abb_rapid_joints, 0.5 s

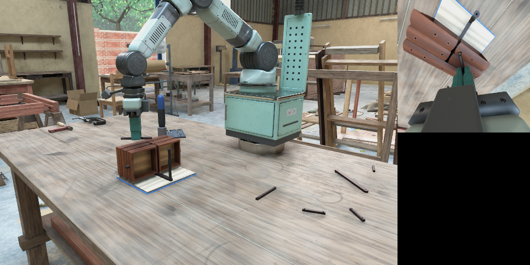R joints 12 51 5 87 -5 42 -142, 546 -110 143, 0 1 -100, 68 73 1, 6. Camera 1030 668 389, -68 -69 -26, -71 70 -1
MoveAbsJ [11.5,51.0,4.8,87.1,-5.4,42.3,-141.6], vmax, fine, tool0;
g_MoveTo 6.1;

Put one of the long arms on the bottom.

MoveAbsJ [11.5,53.5,4.8,85.9,-5.7,40.9,-141.4], vmax, fine, tool0;
g_MoveTo 4.1;
